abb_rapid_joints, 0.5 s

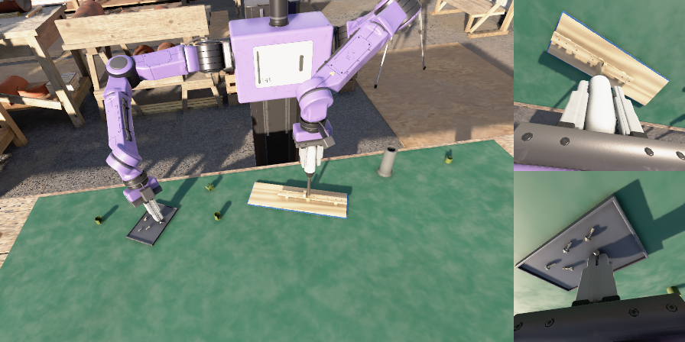R joints 111 87 49 97 -62 -61 -19, 484 -466 19, 28 23 -93, -62 78 0, 2. L joints 129 9 52 91 -26 -78 -98, 485 15 174, 0 1 -100, 1 -100 -1, 32. Torso joints 680. Base. Camera 1143 -174 779, -73 4 -68, 11 99 -7
T_ROB_R: MoveAbsJ [110.9,86.8,48.8,96.6,-62.2,-60.5,-19.0], vmax, fine, tool0;
T_ROB_R: g_MoveTo 1.6;
T_ROB_L: MoveAbsJ [128.8,9.2,51.9,91.2,-25.8,-78.1,-98.5], vmax, fine, tool0;
T_ROB_L: g_MoveTo 31.8;
Set_torso [680.0];
Set_base [0.0,0.0,0.0];

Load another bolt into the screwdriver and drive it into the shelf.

T_ROB_R: MoveAbsJ [110.8,86.6,48.7,96.4,-62.0,-60.4,-19.2], vmax, fine, tool0;
T_ROB_R: g_MoveTo 0.0;
T_ROB_L: MoveAbsJ [128.4,9.1,51.7,91.4,-26.2,-77.5,-98.6], vmax, fine, tool0;
T_ROB_L: g_MoveTo 21.8;
